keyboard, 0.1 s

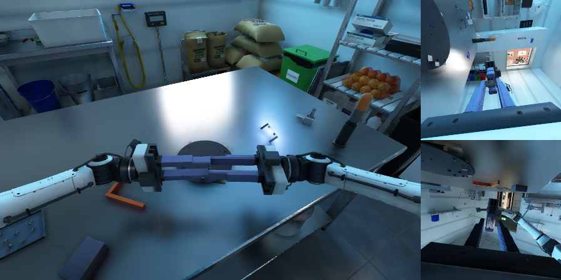R 7 380 327, -100 0 2, -2 -6 -100, 38. L -11 382 329, 100 0 4, 0 -100 6, 32. Base. Head 0 41. Camera 1301, 0 66 75, 100 0 0

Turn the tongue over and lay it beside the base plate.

R> x38 L> x10
